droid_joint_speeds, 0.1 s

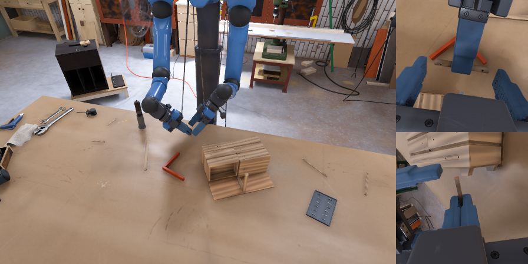R joints -14 37 65 49 -97 -9, 592 85 195, -17 73 -67, 45 -55 -71, 5. L joints 1 11 110 34 -90 -62, 578 103 210, 46 -54 -71, -87 -43 -25, 94. Torso joints 677. Base. Camera 1397 368 948, -72 -21 -67, -27 96 -1

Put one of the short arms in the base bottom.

[0.00, 0.00, 0.00, 0.00, 0.00, 0.00, 0.94, -0.07, 0.00, -0.13, -0.03, 0.14, -0.02, 0.00, 0.000, 0.000, 0.000, 0.00]
